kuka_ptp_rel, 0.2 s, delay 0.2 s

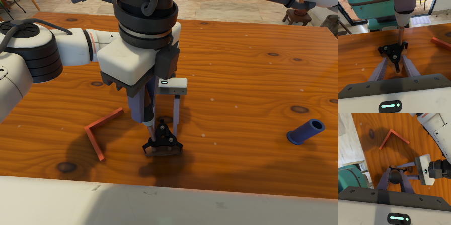R joints 101 8 -79 104 -76 90 -147, 320 71 181, -2 15 -99, 91 -40 -8, 33. L joints 84 8 -107 63 -46 101 -126, 340 34 25, -76 -3 -65, -3 100 0, 56. Torso joints 256. Base. Head 4 57. Camera 138 4 452, 55 4 -84, 6 -100 0

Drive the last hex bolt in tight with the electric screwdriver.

R: PTP_REL {A1 0.13, A2 0.94, A3 0.26, A4 2.07, A5 -0.70, A6 -0.70, A7 1.04}
R: GRIP(0.0)
